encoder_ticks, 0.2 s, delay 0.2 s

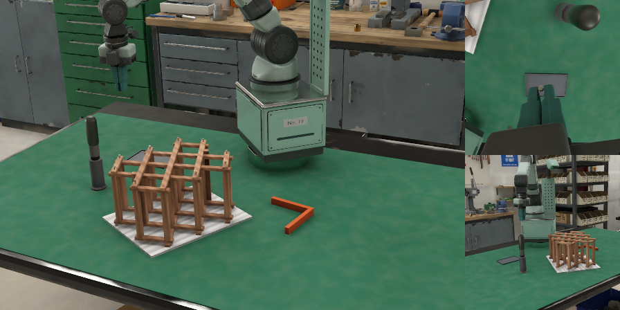R joints -5 27 -4 99 0 55 -56, 478 -23 304, -1 -4 -100, 84 -54 1, 6. Camera 739 1894 896, -27 -88 -40, -95 31 -3
1988,2356,1999,3178,2043,2673,1411,6

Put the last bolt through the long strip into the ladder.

1898,2341,1988,3208,2094,2593,1644,0
